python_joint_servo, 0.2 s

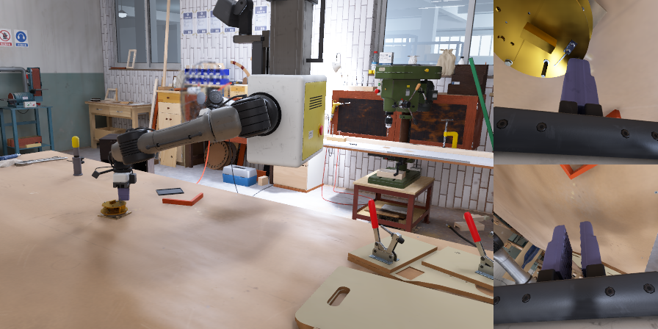R joints 51 60 -39 100 108 -92 54, 490 -324 265, -7 60 -80, -34 -77 -54, 14. L joints 73 14 -92 60 79 -77 -107, 631 81 60, 0 0 -100, 42 -91 0, 0. Torso joints 321. Base. Camera -440 1363 557, 39 -90 -22, -92 -40 1
right.servo_j([0.896, 1.051, -0.685, 1.739, 1.885, -1.610, 0.934])
right.gripper.move(0.014)
left.servo_j([1.282, 0.241, -1.604, 1.046, 1.376, -1.345, -1.875])
left.gripper.move(0.000)
torso.move(0.321)
base.move(0.000, 0.000, 0.000)

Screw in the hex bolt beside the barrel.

left.servo_j([1.284, 0.258, -1.612, 1.060, 1.384, -1.345, -2.349])
